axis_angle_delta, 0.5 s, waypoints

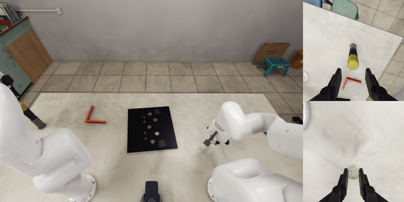R 284 -344 79, 1 -10 -99, 79 61 -5, 24. L 409 698 271, 0 0 -100, 95 30 0, 54. Camera -82 0 806, 66 0 -75, 0 -100 0

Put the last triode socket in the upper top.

right position: 4.6 19.3 0.3; rotation: -0.04 0.11 0.99 33.9; gripper: 1.3
left position: 0.0 0.0 0.0
